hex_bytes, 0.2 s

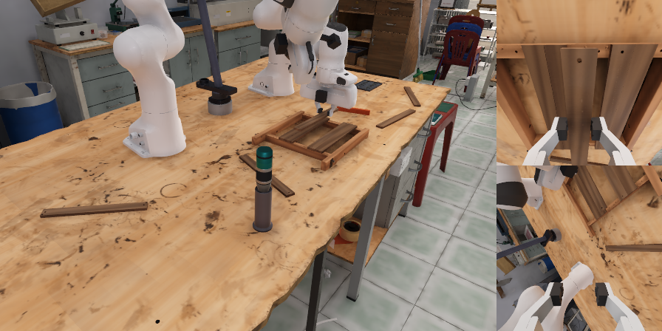R 109 231 944, -14 76 64, 15 65 -74, 38. L 268 472 1197, -2 100 -2, 77 0 -64, 26. Camera 560, 0 50 87, 100 0 0

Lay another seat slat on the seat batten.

5D58207556DE8809018688007F58F48108027F9B8B
